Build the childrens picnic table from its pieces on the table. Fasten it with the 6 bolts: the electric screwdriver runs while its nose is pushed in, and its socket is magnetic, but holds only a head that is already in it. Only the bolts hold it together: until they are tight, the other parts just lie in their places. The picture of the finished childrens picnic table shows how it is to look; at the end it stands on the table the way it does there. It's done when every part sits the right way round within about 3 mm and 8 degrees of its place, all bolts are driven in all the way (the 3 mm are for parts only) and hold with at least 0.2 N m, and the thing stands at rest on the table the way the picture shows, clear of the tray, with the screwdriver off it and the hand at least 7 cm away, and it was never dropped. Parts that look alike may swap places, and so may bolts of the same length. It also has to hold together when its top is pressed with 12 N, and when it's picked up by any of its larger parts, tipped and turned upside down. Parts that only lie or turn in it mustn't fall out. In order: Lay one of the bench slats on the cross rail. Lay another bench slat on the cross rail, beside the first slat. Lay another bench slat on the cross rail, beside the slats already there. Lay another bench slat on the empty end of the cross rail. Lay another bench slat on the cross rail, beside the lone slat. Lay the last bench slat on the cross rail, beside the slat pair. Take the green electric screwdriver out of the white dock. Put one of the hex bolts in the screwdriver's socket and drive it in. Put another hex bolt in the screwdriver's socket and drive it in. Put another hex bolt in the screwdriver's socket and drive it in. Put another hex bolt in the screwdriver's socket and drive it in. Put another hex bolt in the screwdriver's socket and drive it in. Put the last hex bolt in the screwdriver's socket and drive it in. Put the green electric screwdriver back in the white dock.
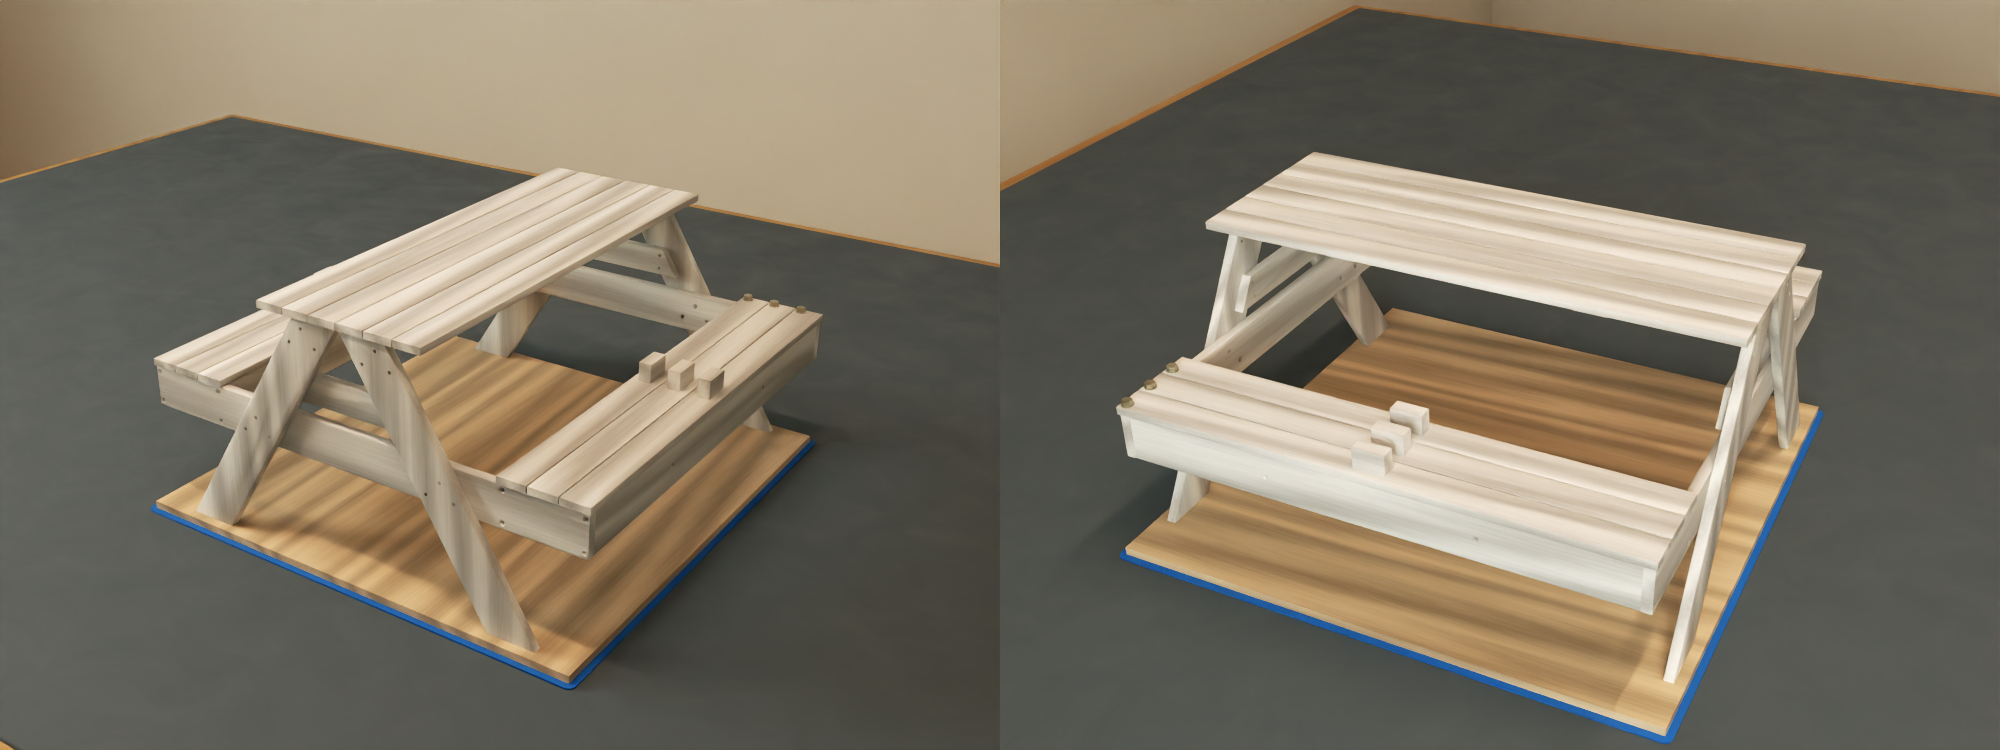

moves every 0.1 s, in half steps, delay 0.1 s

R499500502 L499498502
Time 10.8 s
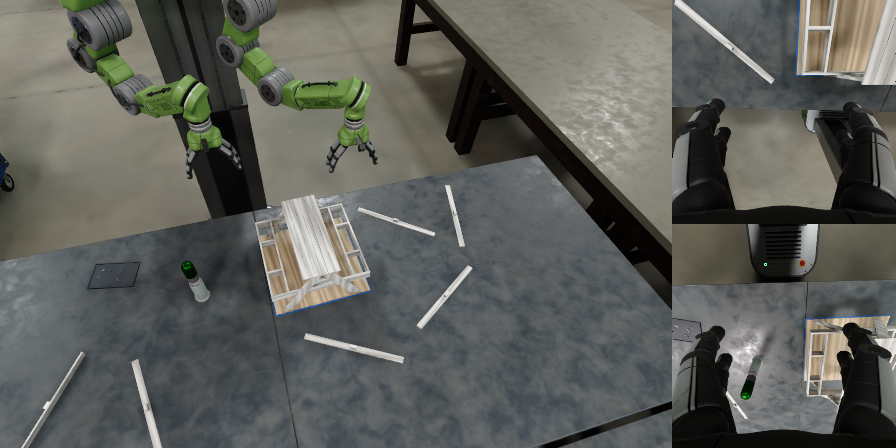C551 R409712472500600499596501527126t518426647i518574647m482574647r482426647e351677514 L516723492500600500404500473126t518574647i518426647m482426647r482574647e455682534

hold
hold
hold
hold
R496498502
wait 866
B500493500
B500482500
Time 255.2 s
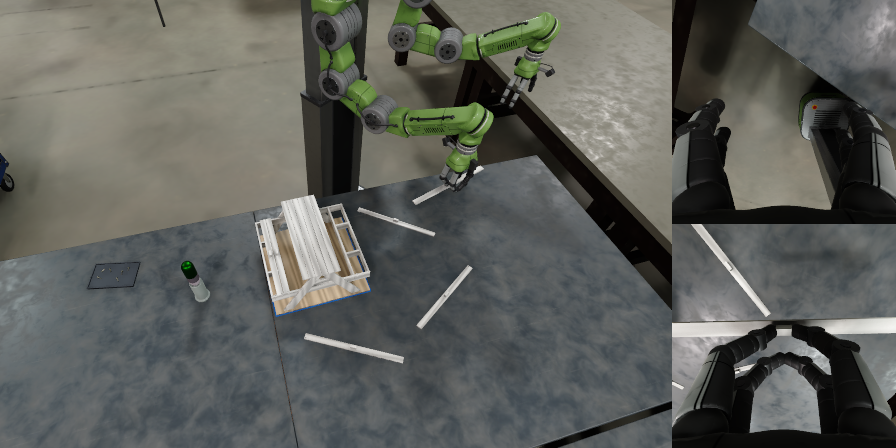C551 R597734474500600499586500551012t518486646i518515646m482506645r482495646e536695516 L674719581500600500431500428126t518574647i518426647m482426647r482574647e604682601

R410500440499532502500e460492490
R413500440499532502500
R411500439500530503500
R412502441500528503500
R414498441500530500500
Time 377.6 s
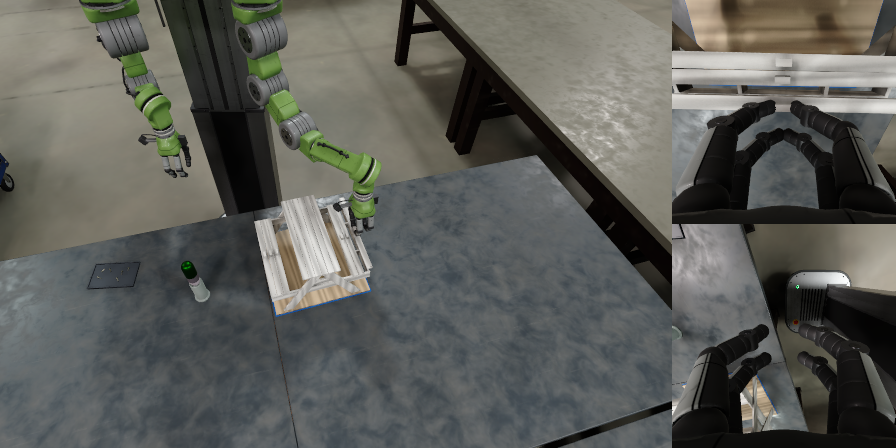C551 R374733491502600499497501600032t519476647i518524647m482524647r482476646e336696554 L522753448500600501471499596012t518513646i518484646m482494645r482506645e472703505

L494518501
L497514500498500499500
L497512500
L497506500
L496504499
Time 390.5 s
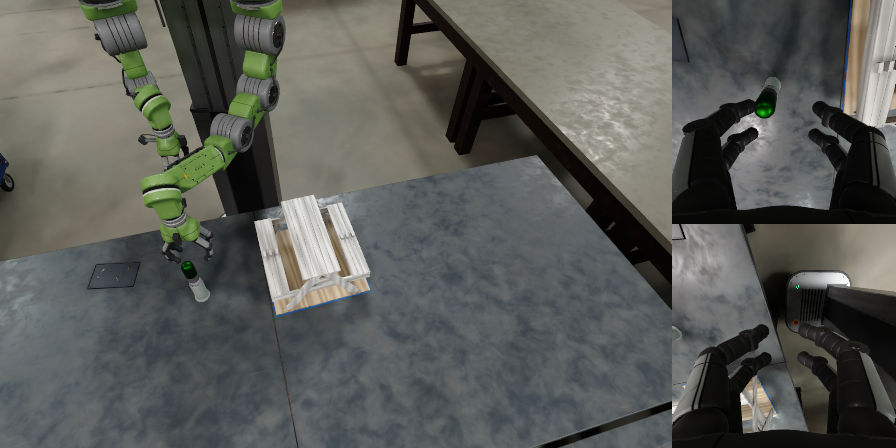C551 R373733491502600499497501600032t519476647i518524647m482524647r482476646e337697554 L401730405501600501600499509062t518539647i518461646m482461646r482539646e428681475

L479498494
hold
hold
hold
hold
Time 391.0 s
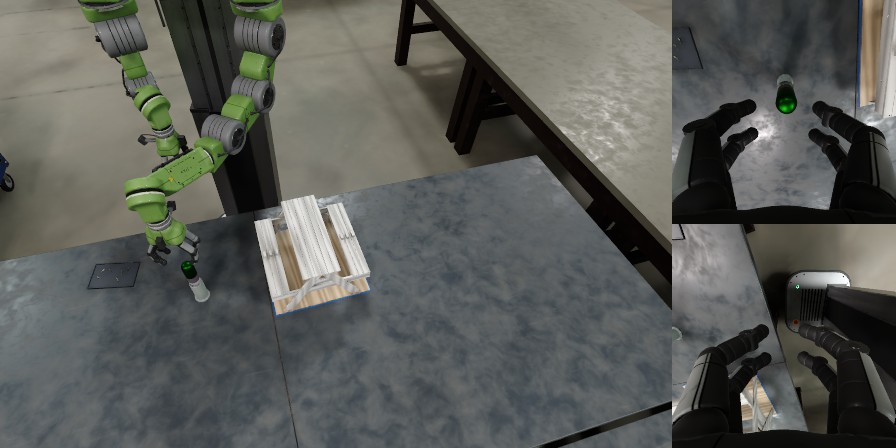C551 R373733491502600499497501600032t519476647i518524647m482524647r482476646e337697554 L395729403500600501600500501062t518539647i518461646m482461646r482539646e424681472

hold
hold
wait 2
L502498504
hold
hold
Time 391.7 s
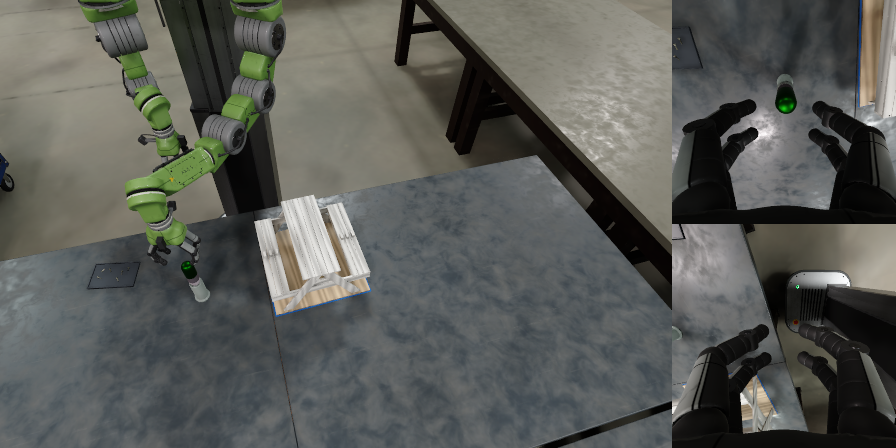C551 R373733491502600499497501600032t519476647i518524647m482524647r482476646e337697554 L395729403500600500600500501062t518539647i518461646m482461646r482539646e424681473

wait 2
L502500501t500498500i500502500m500502500r500498500
L503516502t500497500i500505500m500504500r500495500
L506536505t500492499i500511499m500511499r500489499
L508554506t500499500i500501500m500501500r500499500
L506564505
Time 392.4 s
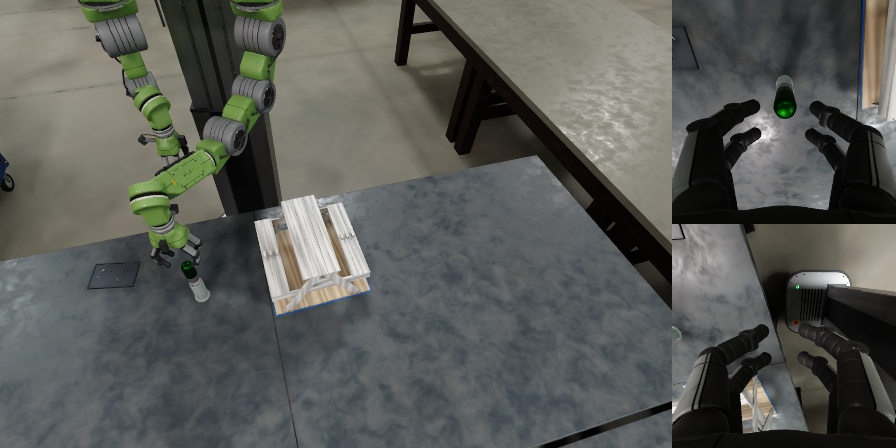C551 R373733491502600499497501600032t519476647i518524647m482524647r482476646e337697554 L395734403500600501600500501050t518534646i518467646m482467646r482533646e425682473

L502568504i500495501
L500568503497500500500
L502562501
L504554501
L504532501
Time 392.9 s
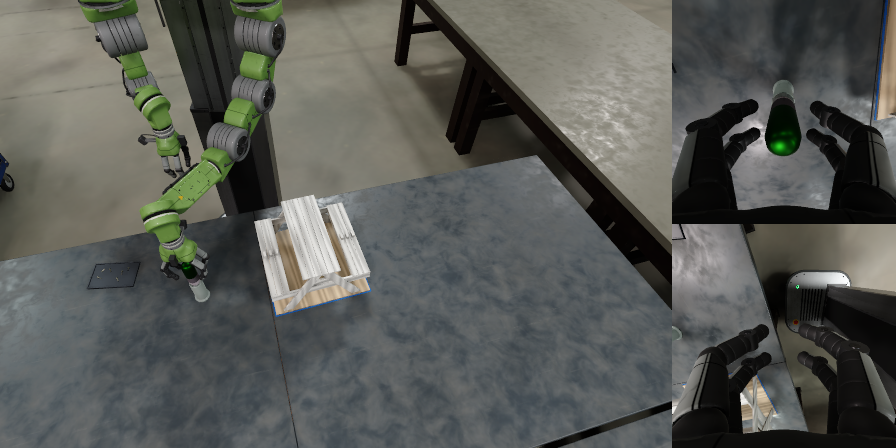C551 R373733491502600499497501600032t519476647i518524647m482524647r482476646e337697554 L396751403500600500600500501057t518536647i518463647m482463646r482536646e425689474

hold
hold
Lt500498500i500502500m500501500r500498500
Lt500495500i500505500m500505500r500495500
Lt500495500
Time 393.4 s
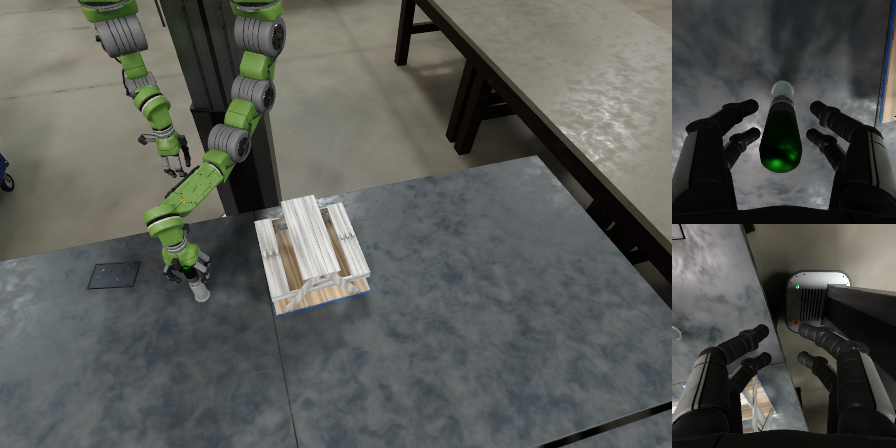C551 R373733491502600499497501600032t519476647i518524647m482524647r482476646e337697554 L396754403500600500600500501056t518536647i518464647m482464646r482536646e426690475

Lt500495500i500505500m500505500r500495500
Lt500495500i500505500m500505500r500495500
Lt500498500i500502500m500501500r500499500
Lt500492498i500511497m500511498r500489498
Lt500486496i500520494m500519495r500480495
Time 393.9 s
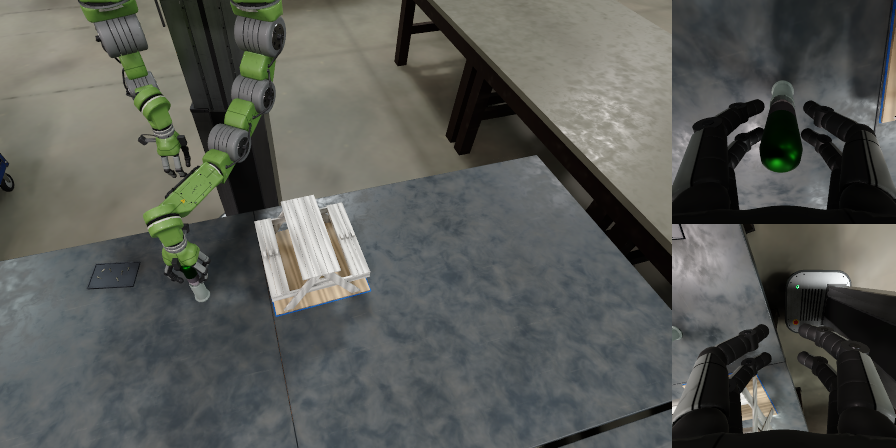C551 R373733491502600499497501600032t519476647i518524647m482524647r482476646e337697554 L396754403500600500600500501042t518529647i518470647m482470646r482530647e426690475

Lt500484495i500523493m500522494r500477493
Lt500479492i500528488m500528488r500471488
Lt500479490i500530485m500529485r500470484
L502498501m500527486
Lr500473485
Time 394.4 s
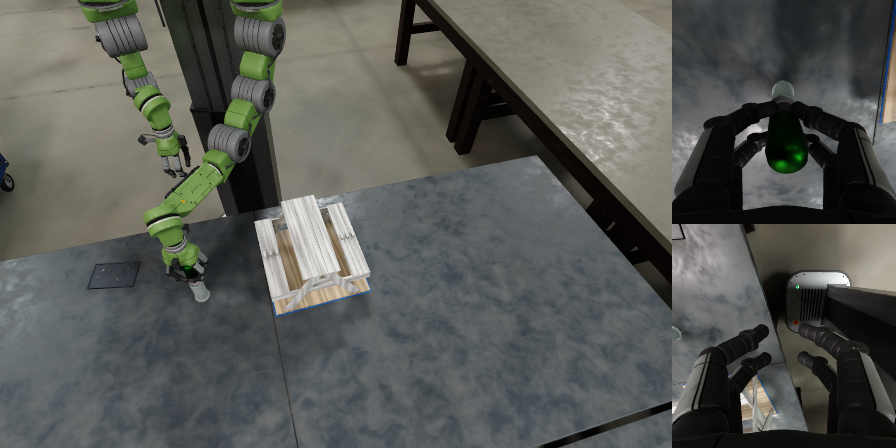C551 R373733491502600499497501600032t519476647i518524647m482524647r482476646e337697554 L396755403500600500600500501011t519514643i518486643m482486642r482513643e426690475

Lt499483492
hold
Lm500527485
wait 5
Rt500494502i500506502m500506502r500494502
Rt500480504i500521504m500521504r500478504
Rt500464503i500537503m500537503r500462503
Rt500459498i500543498m500541499r500457498
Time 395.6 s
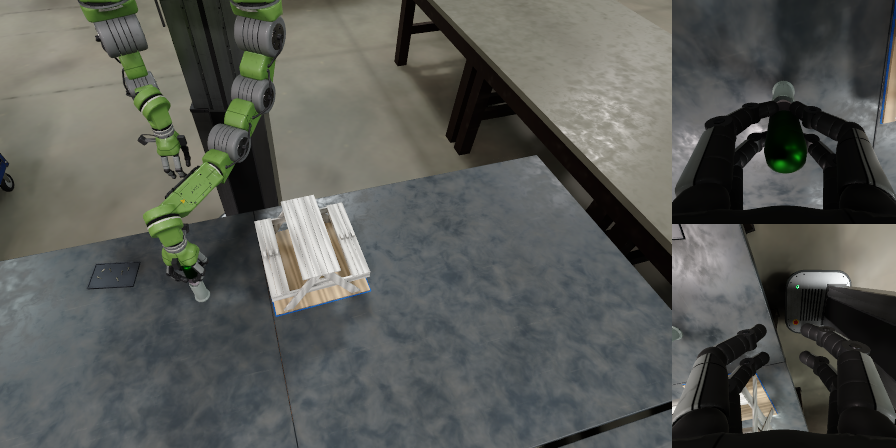C551 R373733491502600499497501600045t519470649i518530649m482530649r482470649e337697554 L396754403500600500600500501011t519513643i518486643m482487643r482513643e426690475

Ri500532496m500532496r500468496
Rt500483496
Rt500492498
Rt500495499i500502499
Rt500498500
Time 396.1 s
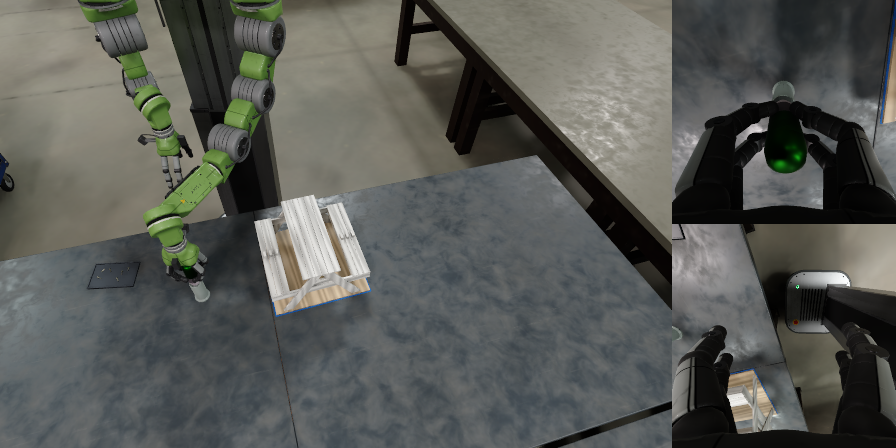C551 R373733491502600499497501600126t519427647i518573647m482573647r482426647e337697554 L396754403500600500600500501011t519513643i518486643m482487643r482513643e426690475

Rt500501500
hold
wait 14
R501500498500502500500t500503500i500497500m500498500r500503500 L503496502
R499506482500508500500t500509500i500492500m500492500r500508500 L503488502
R496514462500516500500t500512500i500488500m500489500r500511500 L502476501
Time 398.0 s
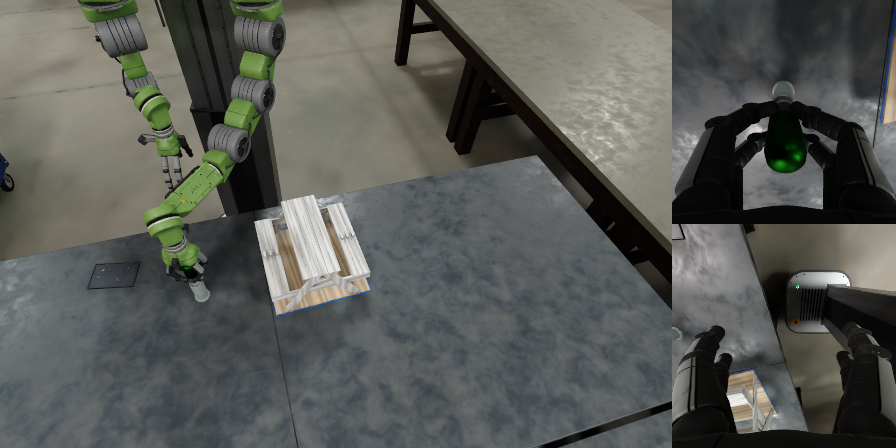C551 R373733491502600499497501600126t519427647i518573647m482573647r482427647e337697554 L396754403500600500600500501011t519513643i518486643m482487643r482513643e426690475

R493520440500524500500t500511500i500489500m500490500r500511500 L500458503
R492524424500530500500t500508499i500489499m500490499r500510499 L499442504i500528484
R493526410498536499500t500506500i500489500m500490500r500510500e540522433 L500432503
R493526402497538500500t500505500i500489500m500490500r500510500e534514425 L499428502
R491526401497538500500t500505500i500488500m500489500r500511500e527508423 L502426501e497476490
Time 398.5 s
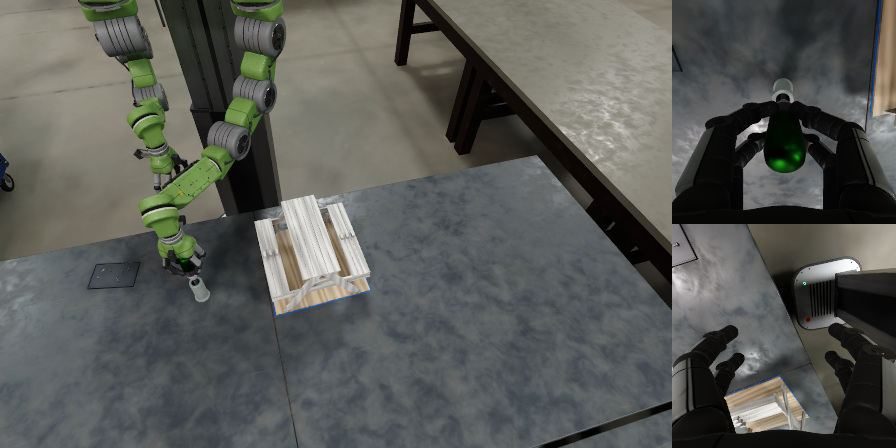C551 R371738474503600500519499598098t519442646i518556647m482557647r482443647e346702543 L396744403500600499600500501010t519513643i518486643m482487643r482513643e426688475

R491528401497538500500t500506500i500488496m500489498r500511498 L502428501
R492530404496540499500t500508500i500489492m500489495r500511494 L502436501
R492530404496540499500t500508500i500488486m500488489r500512488 L502446501
R491532406496538499500t500509497i500489487m500487485r500513485 L503468502
R485532406497538500500t500509494i500489491m500489488r500511489
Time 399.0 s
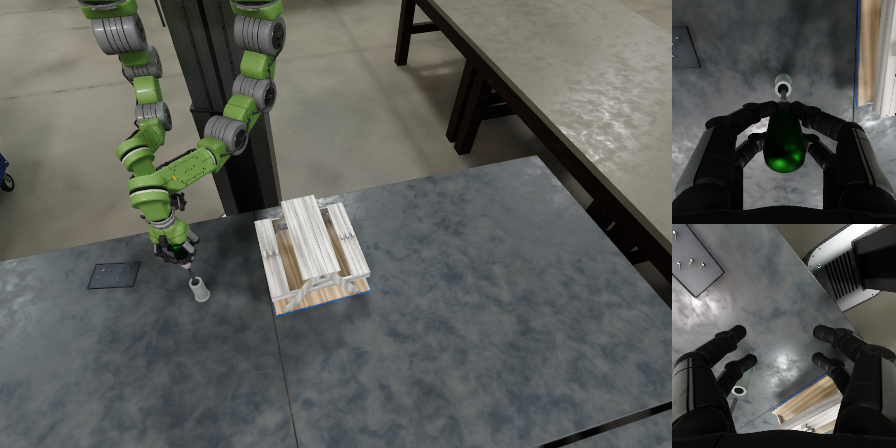C551 R369746449503600499551500586069t519452647i518537639m482540642r482461641e352705522 L396728403500600499600500501010t519513643i518486643m482487643r482513643e425682474

R471536411497538500500t500509490i500489496m500490493r500511494
R457540420496540499500t500510488i500490499m500490498r500510499 L500496503
R441546436496540499500t500511490i500488500m500488500r500512500
R429550452496538499500t500509494i500489500m500488500r500512500
R418550466497538500500t500507497i500495500m500495500r500505500
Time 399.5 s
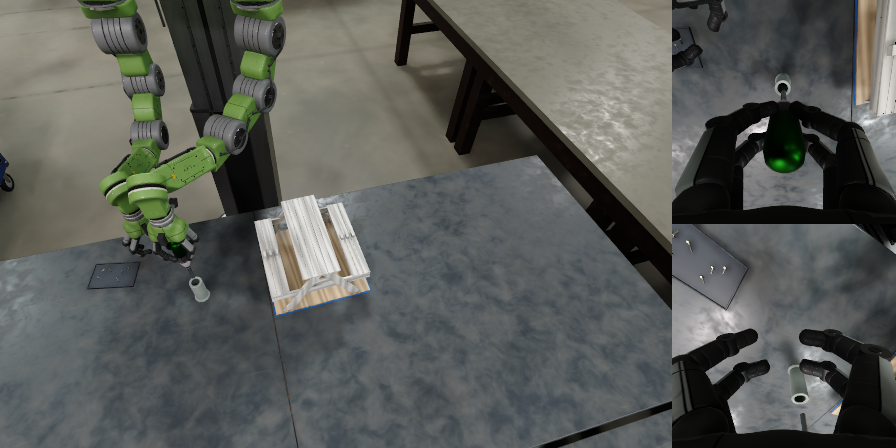C551 R360756427503600497577500564037t519468633i518521631m482523630r482478631e352708504 L396727403500600500600500501010t519513643i518487643m482487643r482513643e425681474

R412546477497538500500t500507499i500496500m500495500r500505500
R410544483497540500500t500510500i500498500m500497500
R411544486496540502500t500507500i500499500m500499500r500501500
R414544488496538502500t500502499i500495498m500495498r500505498
R423546490497534500500t500503497i500492496m500491496r500509496
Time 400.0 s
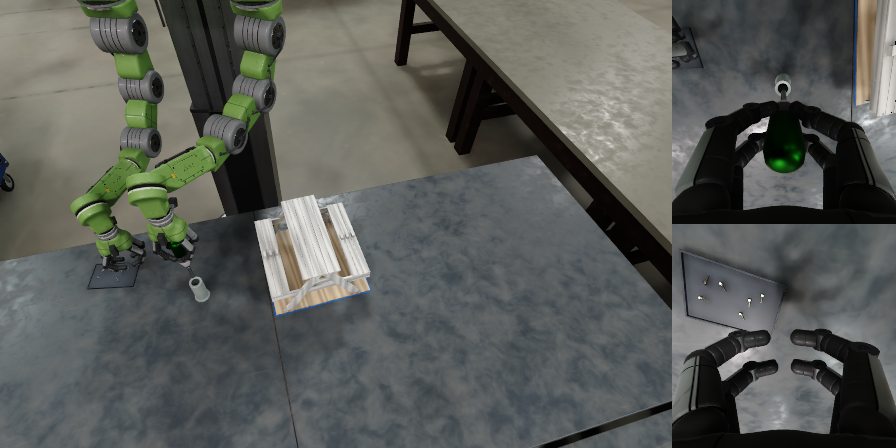C551 R338769420502600496594500535017t519481631i518514631m482515631r482485631e346710499 L396727403500600500600500501010t519513643i518487643m482487643r482513643e425681474

R445546494499524502500t500505496i500489494m500488494r500512494
R470544497499512502500t500506498i500492496m500491496r500509496
R490528500t500505499i500496498m500496498r500504498
R498510503t500501503i500509505m500507504r500493504
hold
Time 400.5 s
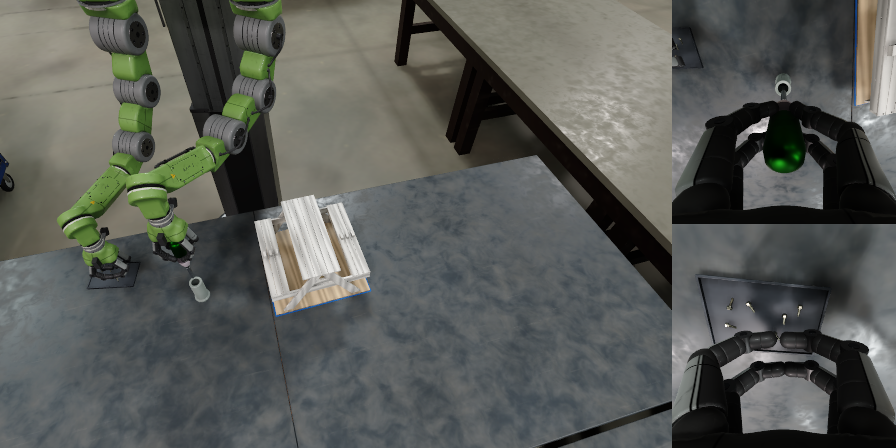C551 R325780417501600495598500518001t519487628i518504625m482506627r482494627e342710496 L396727403500600500600500501010t519513643i518487643m482487643r482513643e425681474

R502498504499502502500
R502498501
hold
Rr500499500
hold
hold
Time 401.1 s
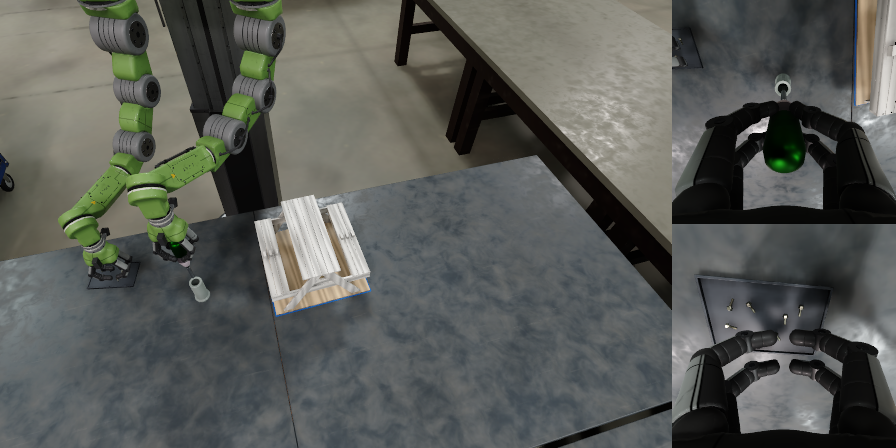C551 R325780417500600494598500517011t519486630i518514631m482513631r482487631e342711496 L396727403500600500600500501010t519513643i518487643m482487643r482513643e425681473

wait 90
R503508502500502500500
R505522504500504500500
R505530504500506500500
R505526504497506500500
R502520504
